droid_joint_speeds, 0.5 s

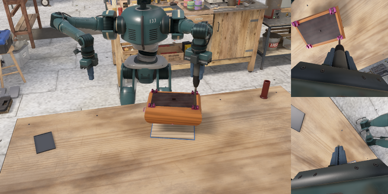R joints 117 53 -115 105 -75 82 154, 450 -257 272, 0 1 -100, -96 28 0, 2. L joints 100 23 -74 37 80 -109 -19, 618 283 376, 0 0 -100, 54 84 0, 32. Torso joints 414. Base. Camera 1807 141 994, -85 -7 -53, -7 100 -3

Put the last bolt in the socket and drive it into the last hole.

[-0.21, 0.03, 0.21, 0.10, 0.18, -0.28, -0.98, 1.00, 0.15, 0.38, -0.28, 1.06, 0.56, 0.02, 0.76, 1.00, 0.000, 0.000, 0.000, 0.000]
